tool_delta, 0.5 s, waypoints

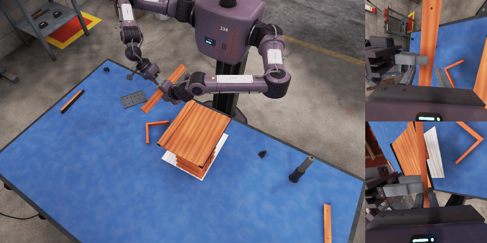R -129 890 810, 58 76 -31, -54 64 55, 11. L -133 892 778, -54 64 55, 57 76 -31, 53. Base. Camera 1186, -3 83 56, 100 4 0

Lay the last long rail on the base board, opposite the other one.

R500500500500500500489 L500500500500500500471 B500500500
